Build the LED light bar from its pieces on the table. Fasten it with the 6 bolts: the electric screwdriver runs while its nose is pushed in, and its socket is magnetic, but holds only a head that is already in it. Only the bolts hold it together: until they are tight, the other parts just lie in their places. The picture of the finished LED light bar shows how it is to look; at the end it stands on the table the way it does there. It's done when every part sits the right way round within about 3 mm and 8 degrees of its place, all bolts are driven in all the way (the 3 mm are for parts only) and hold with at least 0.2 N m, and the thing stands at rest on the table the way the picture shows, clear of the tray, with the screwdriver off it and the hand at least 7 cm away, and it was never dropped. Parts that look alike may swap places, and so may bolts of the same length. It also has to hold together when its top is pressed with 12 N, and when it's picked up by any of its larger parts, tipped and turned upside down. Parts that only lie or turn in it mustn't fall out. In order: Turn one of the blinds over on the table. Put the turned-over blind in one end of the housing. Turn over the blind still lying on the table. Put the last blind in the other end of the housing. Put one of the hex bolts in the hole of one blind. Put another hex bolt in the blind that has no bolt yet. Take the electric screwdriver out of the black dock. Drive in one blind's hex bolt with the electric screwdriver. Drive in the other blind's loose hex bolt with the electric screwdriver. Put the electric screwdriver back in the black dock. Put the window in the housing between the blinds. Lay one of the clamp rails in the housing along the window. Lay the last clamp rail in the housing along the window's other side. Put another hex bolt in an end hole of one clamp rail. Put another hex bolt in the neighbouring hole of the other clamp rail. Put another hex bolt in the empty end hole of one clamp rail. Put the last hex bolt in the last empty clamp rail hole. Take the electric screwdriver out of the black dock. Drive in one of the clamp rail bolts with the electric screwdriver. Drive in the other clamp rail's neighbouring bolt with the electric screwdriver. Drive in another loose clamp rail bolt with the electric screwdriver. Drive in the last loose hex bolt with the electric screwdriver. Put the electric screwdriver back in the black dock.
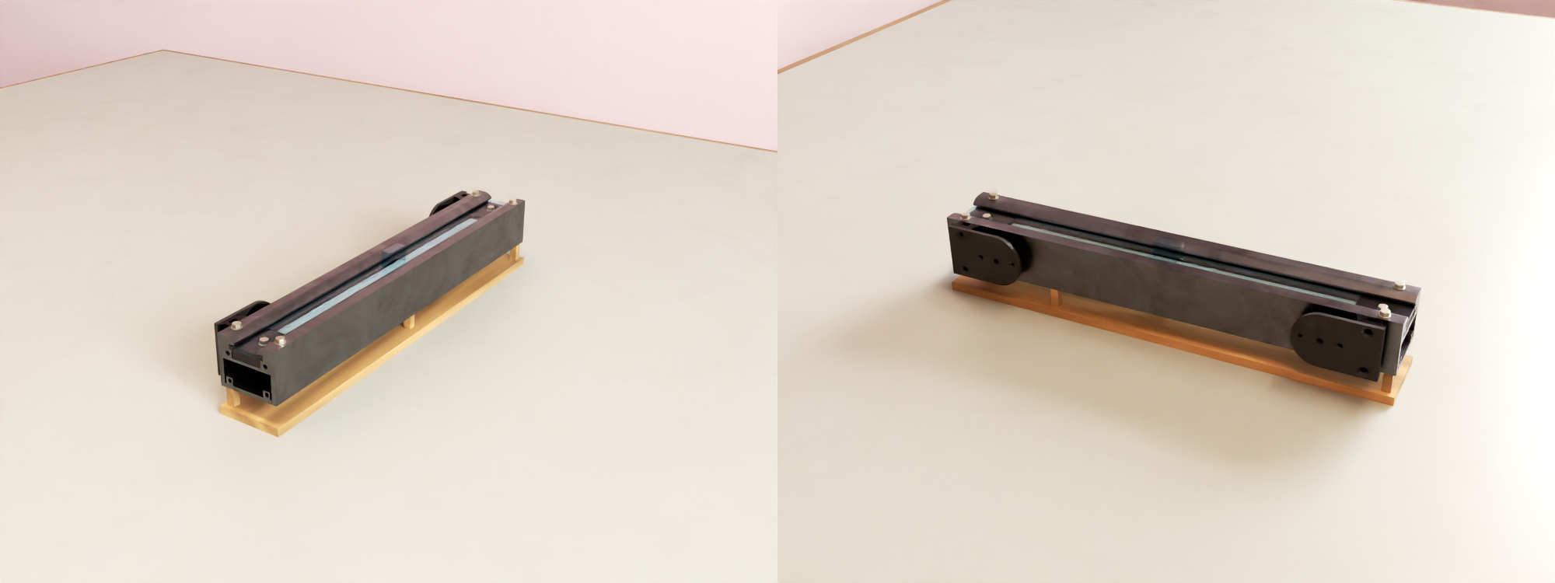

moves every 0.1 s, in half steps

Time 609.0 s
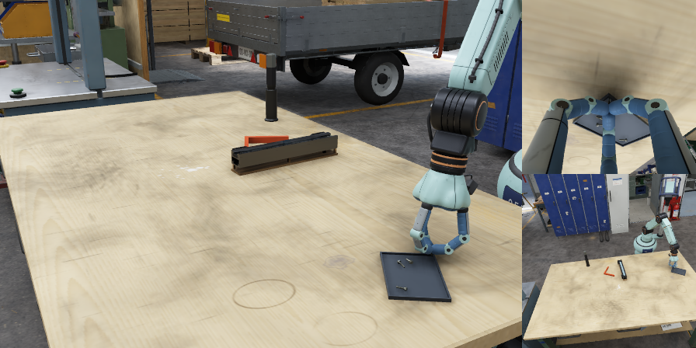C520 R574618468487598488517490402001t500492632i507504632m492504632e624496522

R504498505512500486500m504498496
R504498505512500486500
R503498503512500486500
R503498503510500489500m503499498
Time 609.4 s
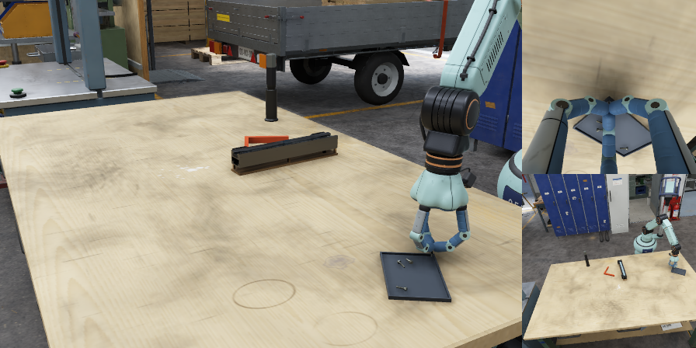C520 R575617469497600497516497401000t500492632i507504632m493504631e622499520

R501500502507500491500
hold
hold
R500498500
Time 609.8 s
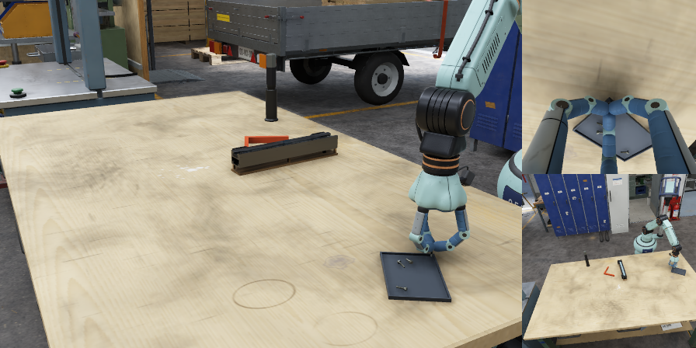C520 R576617470500600499516499401000t500492632i507504632m493504631e621500520

R499496498m502498499
R495492498
R492488497t500502499
R491484493i497499498
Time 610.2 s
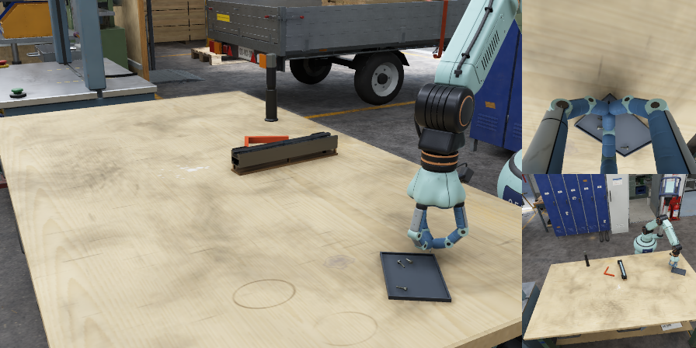C520 R574615469500600499516499401000t500492632i507504632m493504631e622500520

R490482491
R492486492
hold
hold
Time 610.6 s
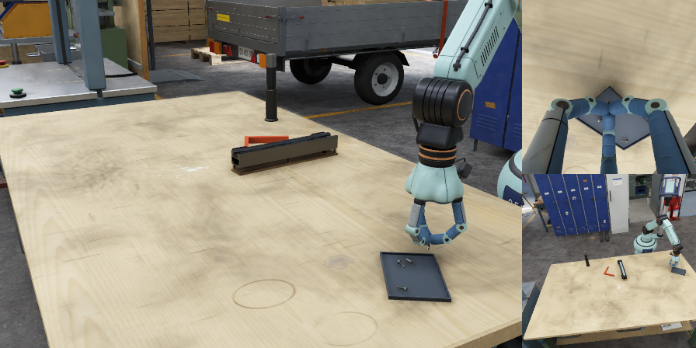C520 R573613468500600499516499401000t500492632i507504632m493504631e622500520

Ri498498498
Rm502499499
hold
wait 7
Rm501499499
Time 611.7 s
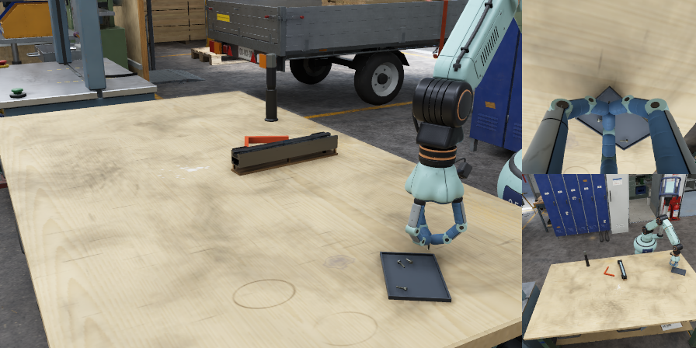C520 R573613468500600499516499401000t500492632i508504632m493504631e622500520

hold
hold
hold
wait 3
Rm501499500
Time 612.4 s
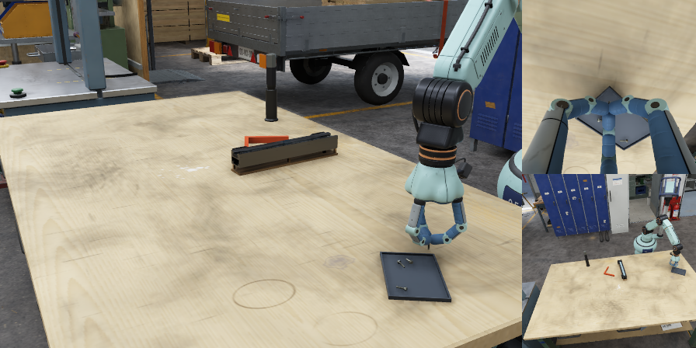C520 R573613468500600499516499401000t500492632i507504632m493504631e622500520

hold
hold
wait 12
Rt500503498
hold
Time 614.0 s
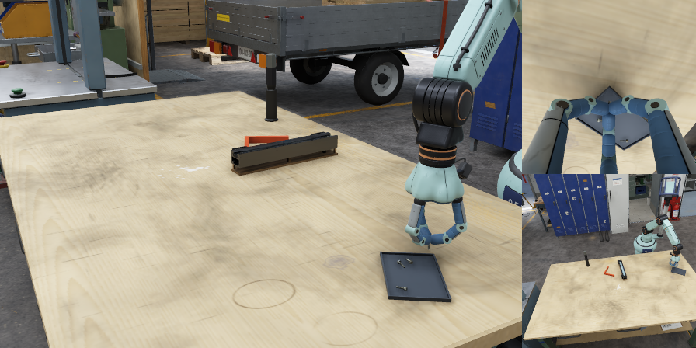C520 R573613468500600499516499401000t500492632i508504632m493504631e622500520

hold
Rm500499500
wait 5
Ri497498497
hold
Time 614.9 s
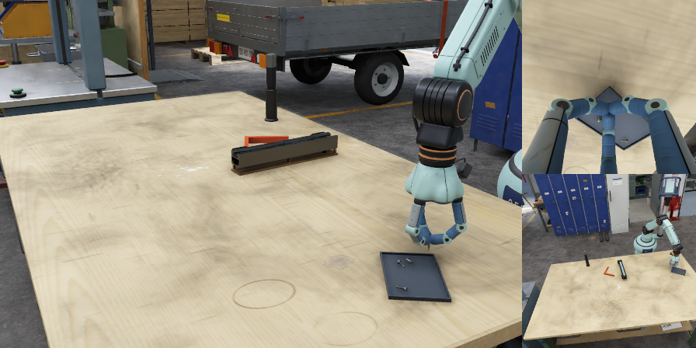C520 R573613468500600499516499401000t500492632i508504632m493504631e622500520

hold
Rm501500501
hold
hold
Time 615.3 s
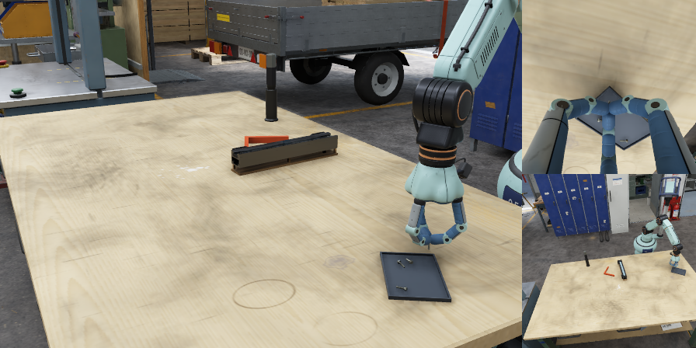C520 R573613468500600499516499401000t500492632i508504632m493504632e622500520

R499500507500506500500
R497498519500516500500
R496494532500530500500
R496492545500542500500
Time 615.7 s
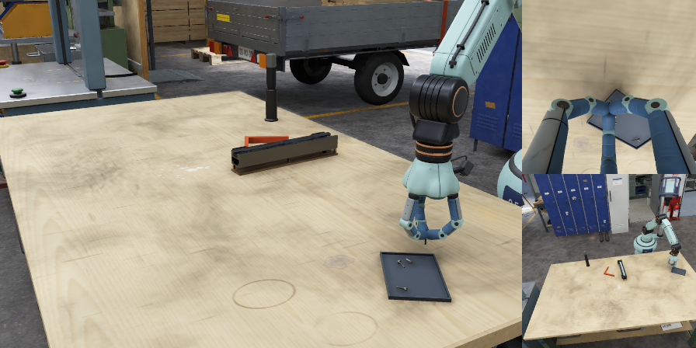C520 R573612472500600499504499400000t500492632i508504632m493504632e622498522

R494492557500550500500
R493490569502552499500
R491488580502552499500
R488486588500552500500
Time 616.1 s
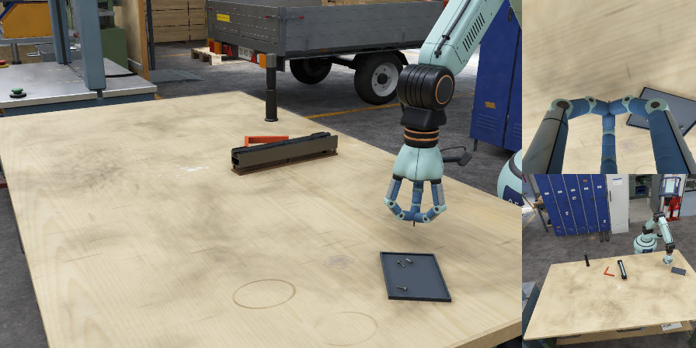C520 R571610489500600499461499408000t500492632i508504632m493504632e623493529

R489486596500552500500
R490486598502552499500
R491486600502552499500
R488486599502552499500
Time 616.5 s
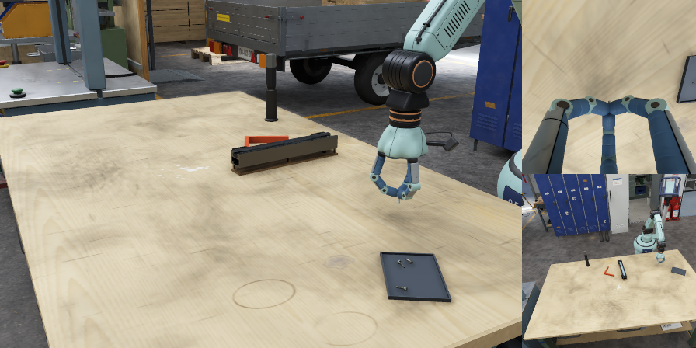C520 R569607507500600499432499426000t500492632i508504632m493504632e625487540

R486488600502552499500
R487492597502552499500
R486492600503552501500
R484488599503550501500
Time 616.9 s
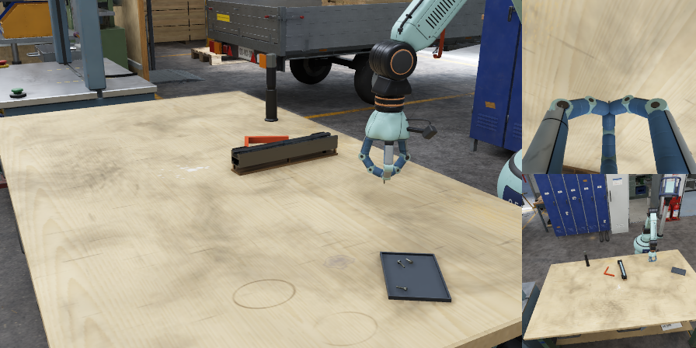C520 R565605532499600499407499463000t500492632i508504632m493504632e626483548

R484486600500552500500
R487486597500552500500
R488486599502552499500
R488488599502552499500
